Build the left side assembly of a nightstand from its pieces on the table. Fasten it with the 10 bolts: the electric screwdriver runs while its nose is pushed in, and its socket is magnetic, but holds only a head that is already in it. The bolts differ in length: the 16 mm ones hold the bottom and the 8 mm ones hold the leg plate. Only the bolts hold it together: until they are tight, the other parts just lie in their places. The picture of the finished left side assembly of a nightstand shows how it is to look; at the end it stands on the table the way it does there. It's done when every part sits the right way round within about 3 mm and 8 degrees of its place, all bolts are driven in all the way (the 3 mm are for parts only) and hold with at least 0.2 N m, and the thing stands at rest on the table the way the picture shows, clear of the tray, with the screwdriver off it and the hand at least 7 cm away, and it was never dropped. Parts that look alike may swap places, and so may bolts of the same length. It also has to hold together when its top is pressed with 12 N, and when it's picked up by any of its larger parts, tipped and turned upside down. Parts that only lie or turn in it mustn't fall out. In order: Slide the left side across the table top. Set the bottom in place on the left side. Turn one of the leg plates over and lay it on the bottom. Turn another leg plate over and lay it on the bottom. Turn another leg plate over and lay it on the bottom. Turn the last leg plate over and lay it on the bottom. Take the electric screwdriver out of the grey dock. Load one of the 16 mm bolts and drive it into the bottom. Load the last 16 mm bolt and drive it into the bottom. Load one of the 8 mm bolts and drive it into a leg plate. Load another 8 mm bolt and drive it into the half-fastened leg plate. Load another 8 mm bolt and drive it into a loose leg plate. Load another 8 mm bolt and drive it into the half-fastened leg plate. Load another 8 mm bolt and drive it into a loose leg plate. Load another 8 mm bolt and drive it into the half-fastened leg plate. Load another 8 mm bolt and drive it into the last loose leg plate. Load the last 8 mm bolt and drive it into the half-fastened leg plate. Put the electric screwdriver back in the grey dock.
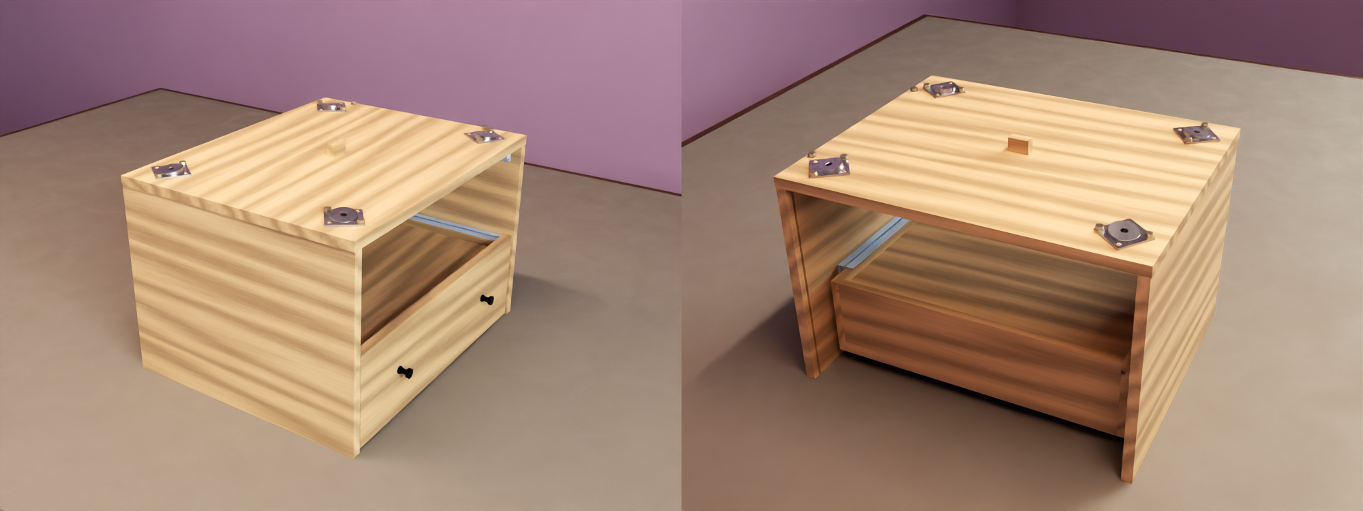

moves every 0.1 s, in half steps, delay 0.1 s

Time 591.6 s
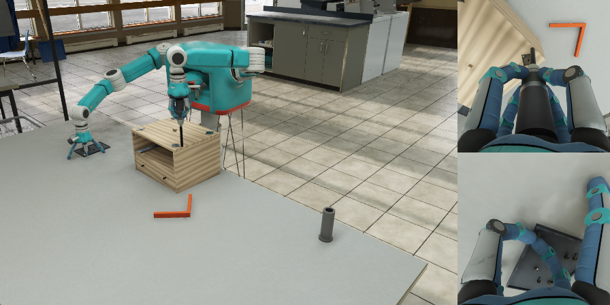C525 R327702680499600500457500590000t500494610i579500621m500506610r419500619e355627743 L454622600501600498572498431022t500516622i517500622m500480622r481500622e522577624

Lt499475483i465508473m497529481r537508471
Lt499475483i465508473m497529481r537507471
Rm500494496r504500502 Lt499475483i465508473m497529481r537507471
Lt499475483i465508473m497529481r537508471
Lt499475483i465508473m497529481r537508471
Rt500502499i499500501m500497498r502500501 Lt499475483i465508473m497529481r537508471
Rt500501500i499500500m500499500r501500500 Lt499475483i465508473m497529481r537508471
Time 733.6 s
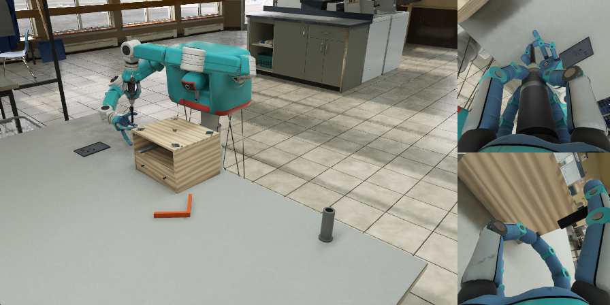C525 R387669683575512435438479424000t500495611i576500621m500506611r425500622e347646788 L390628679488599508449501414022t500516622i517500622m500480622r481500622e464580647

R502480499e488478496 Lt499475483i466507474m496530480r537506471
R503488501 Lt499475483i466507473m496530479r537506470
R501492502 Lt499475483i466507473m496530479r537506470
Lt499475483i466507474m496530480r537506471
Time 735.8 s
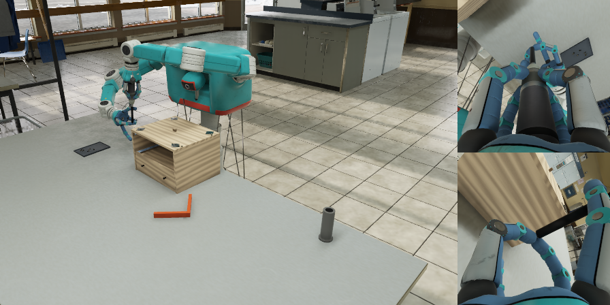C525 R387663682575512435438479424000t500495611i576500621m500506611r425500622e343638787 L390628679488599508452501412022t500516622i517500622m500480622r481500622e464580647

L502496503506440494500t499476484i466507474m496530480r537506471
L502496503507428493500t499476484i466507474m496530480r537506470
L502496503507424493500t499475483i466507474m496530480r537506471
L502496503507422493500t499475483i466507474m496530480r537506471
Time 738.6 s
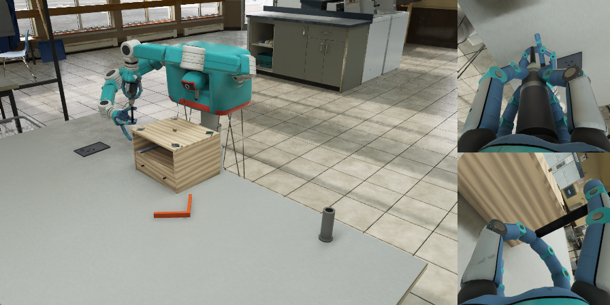C525 R387663682575512435438479424000t500494611i576500621m500504609r425500622e343638787 L390628679488599508466503406022t500516622i517500622m500480622r481500622e464579647

L499496503498542504500t499476483i466507474m496530480r537506470
R503494501t500505497 L501498502499520503500t499476484i466507474m496530480r538506470
Lt499476484i466507474m496530480r538506470
Lt499476484i466507474m496530480r538506470
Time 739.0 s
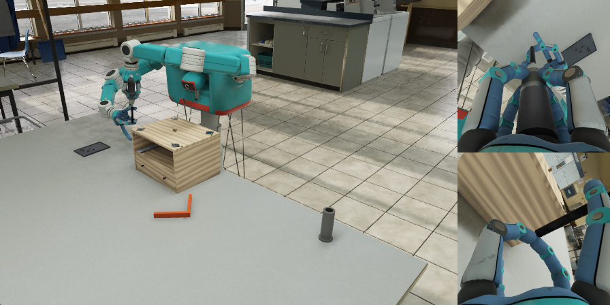C525 R387663682575512435438479424000t500495611i576500621m500504609r425500622e343638787 L390628679488599508443500418022t500516622i517500622m500480622r482500622e464580647

Rm500495497 Lt499476483i466507474m496530480r537506470
Lt499476483i466507474m496530480r537506470
Lt499476483i466507474m496530480r537506470
Lt499476484i466507474m496530480r537506470
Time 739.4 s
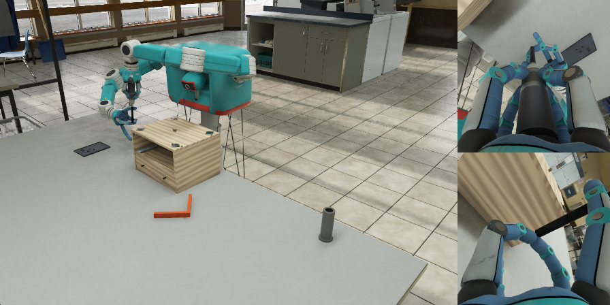C525 R387663682575512435438479424000t500495611i576500621m500504610r425500622e343638787 L390628679488599508443500418022t500516622i517500622m500480622r482500622e464580647

R503496501 Lt499476484i466507474m496530480r537506470
R503500501 Lt499476484i466507474m496530480r537506470
R501506502 Lt499475482i466507474m496530480r537506470
R499516503 L501494502t499475483i466507474m496530480r537506470
R499526503 Lt499476483i466507474m496530480r537506470
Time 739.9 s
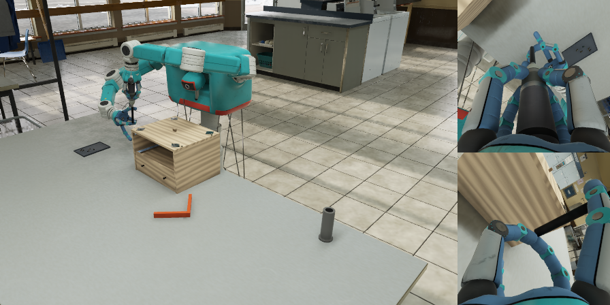C525 R387663682575512435438479424000t500496610i576500621m500504610r425500622e343638787 L390629679488599509443500418022t500516622i517500622m500480622r482500622e463581647

R501528504 Lt499476483i466507474m496530480r537506470
R499522506 Lt499475483i466507474m496530480r537507471
R498516504 Lt499475483i466507474m496530480r537507471
Lt499475483i466507474m496530480r537507471
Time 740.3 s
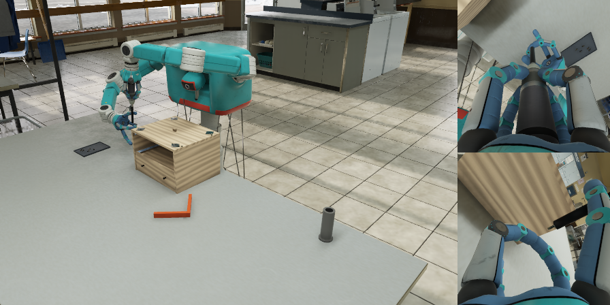C525 R386669683575512435438479424000t500496610i576500621m500504610r425500622e345642787 L390628679488599509443500418022t500516622i517500622m500480622r481500622e464581647

Lt499476483i466507474m496530480r537507471
Lt499476483i466507474m496530480r537507471
Lt499475483i466507474m496530480r537507471
Lt499475483i466507474m496530480r537507471
Lt499475483i466507474m496530480r537507471
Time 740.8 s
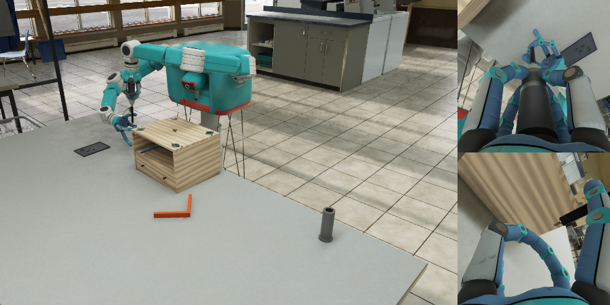C525 R386671683575512435438479424000t500496610i576500621m500504610r425500622e345642787 L390628679488599509443500418022t500516622i517500622m500480622r481500622e464581647

Lt499476483i466507474m496530480r537507471
Lt499476483i466507474m496530480r537507471
Lt499475483i466507474m496530480r537507471
Lt499475483i466507474m496530480r537507471
Lt499475483i466507474m496530480r537507471
Lt499476483i466507474m496530480r537507471
Lt499476483i466507474m496530480r537507471
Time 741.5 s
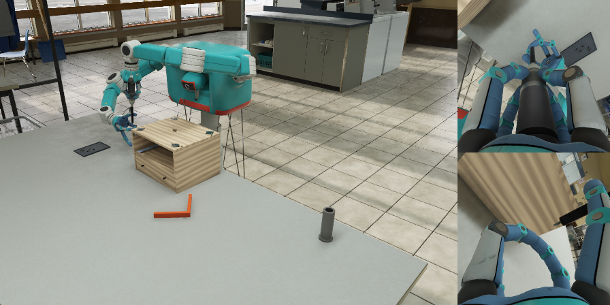C525 R386671683575512435438479424000t500496610i576500621m500504610r425500622e345642787 L390628679488599509443500418022t500516622i517500622m500480622r481500622e464581647

Lt499475483i466507474m496530480r537507471
Lt499475483i466507474m496530480r537507471
Lt499475483i466507474m496530480r537507471
Lt499476483i466507474m496530480r537507471
Lt499476483i466507474m496530480r537507471
Lt499475483i466507474m496530480r537507471
Lt499475483i466507474m496530480r537507471
Lt499475483i466507474m496530480r537507471
Lt499476483i466507474m496530480r537507471
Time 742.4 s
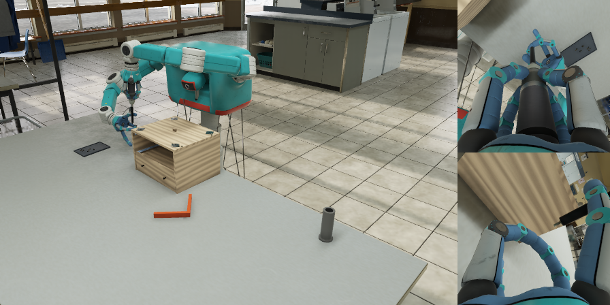C525 R386671683575512435438479424000t500496610i576500621m500504610r425500622e345642787 L390628679488599509443500418022t500516622i517500622m500480622r481500622e464581647

Lt499476483i466507474m496530480r537507471
Lt499475483i466507474m496530480r537507471
Lt499475483i466507474m496530480r537507471
Lt499475483i466507474m496530480r537507471
Lt499476483i466507474m496530480r537507471
Lt499476483i466507474m496530480r537507471
Lt499475483i466507474m496530480r537507471
Lt499475483i466507474m496530480r537507471
Lt499475483i466507474m496530480r537507471
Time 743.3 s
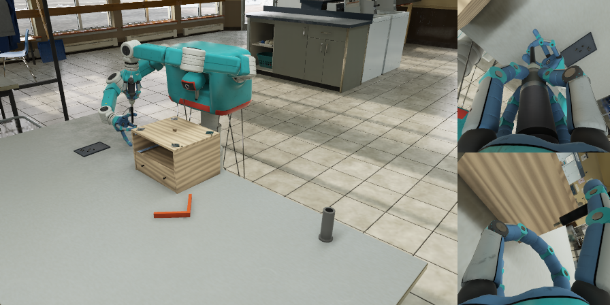C525 R386671683575512435438479424000t500496610i576500621m500504610r425500622e345642787 L390628679488599509443500418022t500516622i517500622m500480622r481500622e464581647

Lt499476483i466507474m496530480r537507471
Lt499476483i466507474m496530480r537507471
Lt499475483i466507474m496530480r537507471
Lt499475483i466507474m496530480r537507471
Lt499475483i466507474m496530480r537507471
Lt499476483i466507474m496530480r537507471
R499494506 Lt499476483i466507474m496530480r537507471
R492492510 Lt499475483i466507474m496530480r537507471
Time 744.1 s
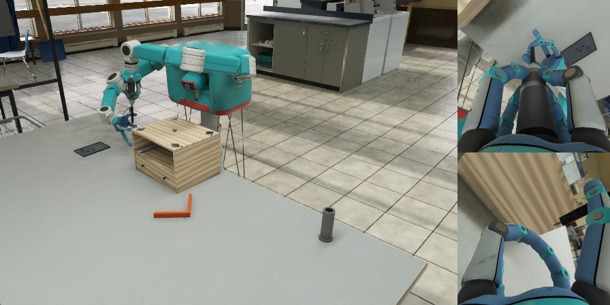C525 R386671683575512435438479424000t500496610i576500621m500504610r425500622e345642787 L390628679488599509443500418022t500516622i517500622m500480622r481500622e464581647

R479486519t500503498i502500499m500496497r497500499 Lt499475483i466507474m496530480r537507471
R465478527499500503500t500498500i511500495m500501499r489500494 L503494501t499475483i466507474m496530480r537507471
R452474536500498512500t500494501i513500493m500506501r485500491 L509488499t499476483i466507474m496530480r537507470
R443472540500496522500t500493501i514500491m500507501r483500489 L517478496t499476483i466507474m496530480r537507470
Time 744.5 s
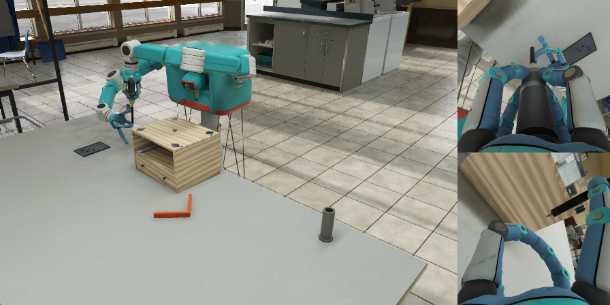C525 R380668687575514435439478424000t500495610i583500619m500504610r419500619e343639790 L390628679488599509443500418022t500516622i517500622m500480622r481500622e464581646

R437474539500494536500r488500491 L528468491t499475483i466507474m496530480r537507471
R435480533498490549500i507500494 L539464486t499475483i466507474m496530480r537507471
R437486524499486558500i504500496r498500498 L548462483t499475483i466507474m496530480r537507471
R439492516502482561500 L556464476t499476483i466507474m496530480r537507470
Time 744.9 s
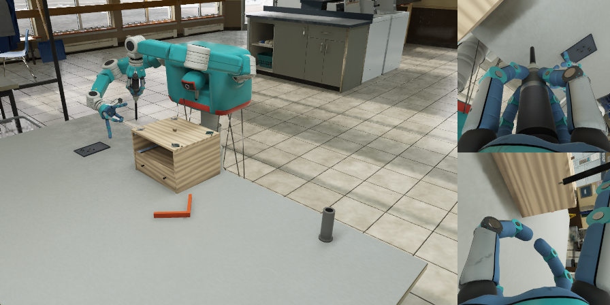C525 R366665695571536439453461421008t500489611i591500613m500510611r407500611e339626796 L397622676487599509443500418022t500516622i517500622m500480622r481500622e468578643

R440498511503478560500i504500497r498500498 L559466473t499476483i466507474m496530480r537507470
R438502504505476559500 L560470475t499475483i466507474m496530480r537507471
R439508502507472558500i503500498 L560472475t499475483i466507474m496530480r537507471
R441512498508468557500i503500497r498500498 L563474476t499475483i466507474m496530481r537507471
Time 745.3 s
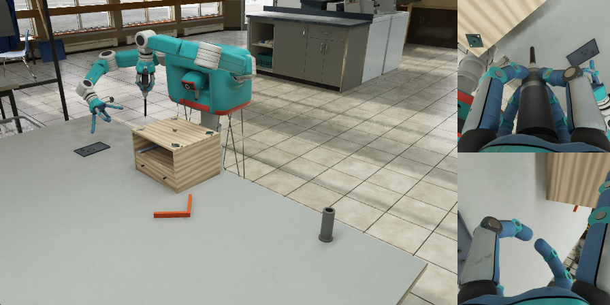C525 R352666697557566452488449415008t500489611i593500612m500511611r408500612e336613793 L409616671487599509443500418022t500516622i517500622m500480622r481500622e480575636

R443518494510466556500i503500497r498500498 L565476475t499476483i466507474m496530480r537507470
R447522492512464554500r496500496 L565478475499500498500t499475483i466507474m496530480r537507470
R448528491514464551500 L563478476t499475483i466507474m496530480r537507471
R453534490517462548500 L563478476498500497500t499475483i466507474m496530480r537507471
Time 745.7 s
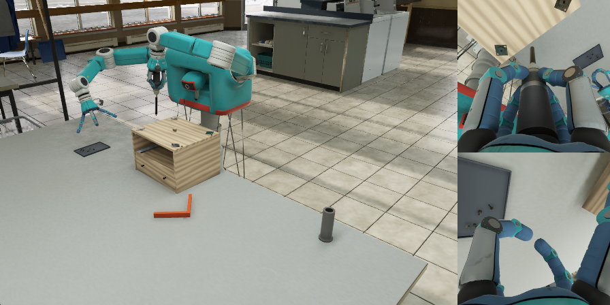C525 R339672696535589471530459414008t500489611i596500609m500511611r408500613e336608782 L423612665488599509443500418022t500516622i517500622m500480622r481500622e493573630

R459544489521460546500 L563480476498500497500t499475483i466507474m496530480r537507471
R463550488523460542500 L563482476498500497500t499475483i466507474m496530480r537507470
R469554489520466535500 L565484475497500495500t499475483i466507474m496530480r537507470
R477556491516474525500 L565484475t499475483i466507474m496530480r537507471
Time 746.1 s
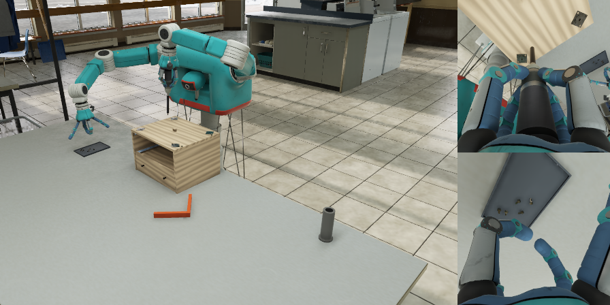C525 R329682694510599493564488424008t500489611i596500608m500511611r408500612e338608768 L437609659490599507443500418022t500516622i517500622m500480622r481500622e505572627

R485548495511484517500 L563484476496500498500t499475483i466507474m496530480r537507471
R493532500505492508500 L562486474496500498500t499475483i466507474m496530480r537507471
R498516501 L563488473497500495500t499475483i466507474m496530480r537507470
R501506502 L565490475497500495500t499475483i466507474m496530480r537507470
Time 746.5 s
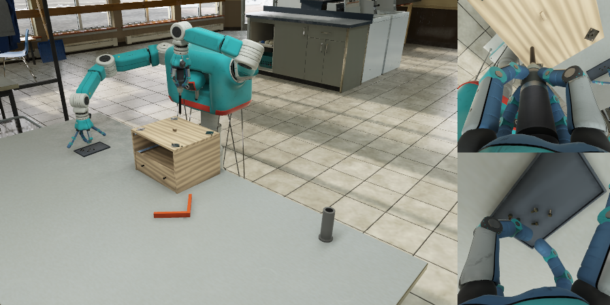C525 R326692693501600500572500431008t500489611i596500608m500511611r408500612e342612759 L450607653492600504443499418022t500516622i517500622m500480622r481500622e519572626

L566492476t499475483i466507474m496530480r537507471
L565494475498500497500t499475483i466507474m496530480r537507471
L565498475497500495500t499475483i466507474m496530480r537507471
L563500476t499475482i466507474m496530480r537507470
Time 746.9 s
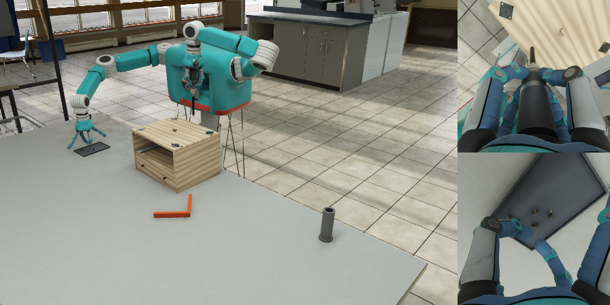C525 R326693693501600500572500431008t500489611i596500608m500511611r408500612e342613759 L464606647495600502443499418022t500516622i517500622m500480622r481500622e533573627

L561506477498500497500t499475482i466507474m495530480r537507470
L561512477496500498500t499475483i466507474m495530480r537507471
L553520479496500498500t499475483i466507474m495530480r537507471
L546526482498500497500t499475483i466507474m495530480r537507471
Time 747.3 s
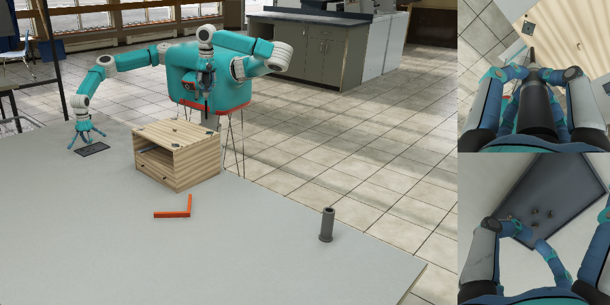C525 R326693693501600500572500431008t500489611i596500608m500511611r408500612e342613759 L476609642496600501443498418022t500516622i517500622m500480622r481500622e547575631

L535530487t499475483i466507474m495530480r537507471
R500496500 L523528492t499475483i466507474m495530480r537507471
L512518497t499475483i466507474m495530480r537507471
L504508499t499475483i466507474m495530480r537507471
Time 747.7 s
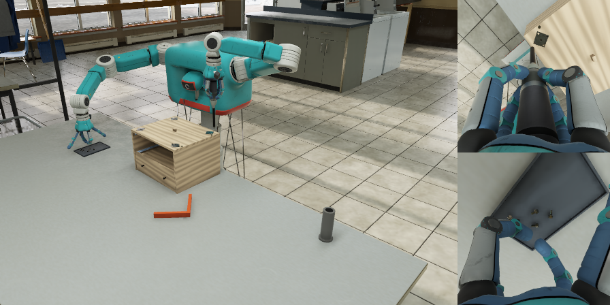C525 R326693693501600500572500431008t500489611i596500608m500511611r408500612e342613759 L484616638498600500443499418022t500516622i517500622m500480622r481500622e556577634

Lt499475483i466507474m495530480r537507471
Lt499475483i466507474m495530480r537507471
Lt499475483i466507474m495530480r537507471
Lt499475483i466507474m495530480r537507471
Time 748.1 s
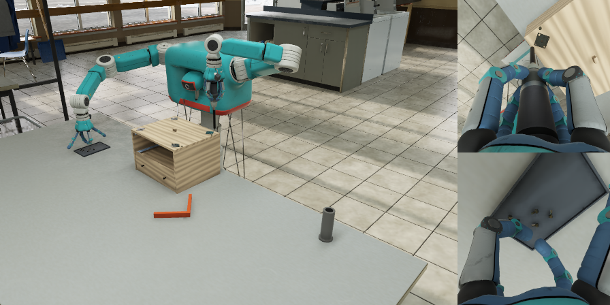C525 R326693693501600500572500431008t500489611i596500608m500511611r408500612e342613759 L484617638498600500443499418022t500516622i517500622m500480622r481500622e557577635

Lt499475483i466507474m495530480r537507471
Lt499475483i466507474m495530480r537507471
Lt499475483i466507474m495530480r537507471
Lt499475483i466507474m495530480r537507471
Lt499475483i466507474m495530480r537507471
Lt499475483i466507474m495530480r537507471
Lt499475483i466507474m495530480r537507471
Lt499475483i466507474m495530480r537507471
Lt499475483i466507474m495530480r537507471
Lt499475483i466507474m495530480r537507471
Lt499475483i466507474m495530480r537507471
L500496500t499475483i466507474m495530480r537507471
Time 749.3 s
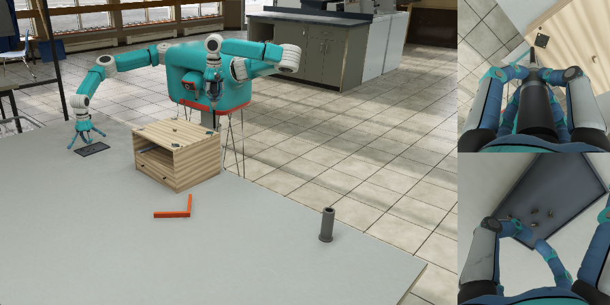C525 R326693693501600500572500431008t500489611i596500608m500511611r408500612e342613759 L484617638498600500443499418022t500516622i517500622m500480622r481500622e557577635

L498496497t499475483i466507474m495530480r537507471
L494496494t499475483i466507474m495530480r537507471
L493496493t499475483i466507474m495530480r537507471
L496496493t499475483i466507474m495530480r537507471
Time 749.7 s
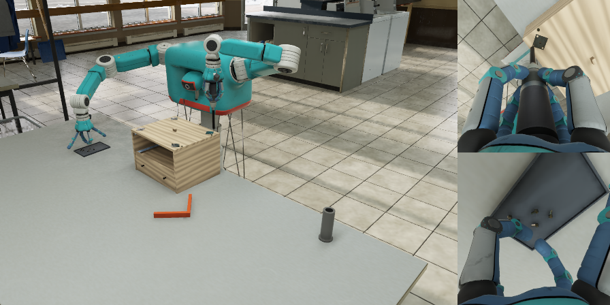C525 R326693693501600500572500431008t500489611i596500608m500511611r408500612e342613759 L483618637498600500443498418022t500516622i517500622m500480622r481500622e556577634

Lt499475483i466507474m495530480r537507471
L501496502t499475483i466507474m495530480r537507471
L501498502t499475483i466507474m495530480r537507471
L501500502t499475483i466507474m495530480r537507471
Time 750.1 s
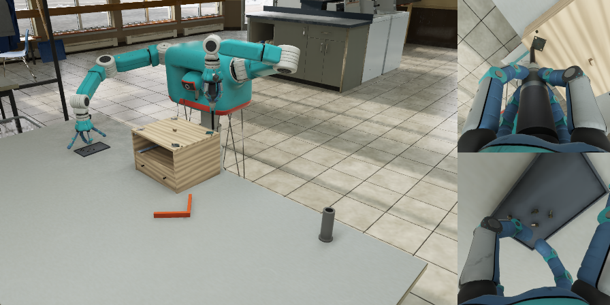C525 R326693693501600500572500431008t500489611i596500608m500511611r408500612e342613759 L483618636498600500443499418022t500516622i517500622m500480622r481500622e555578634

L501500502t499475483i466507474m495530480r537507471
L501498502t499475483i466507474m495530480r537507471
L501498502t499475483i466507474m495530480r537507471
L501500502t499475483i466507474m495530480r537507471
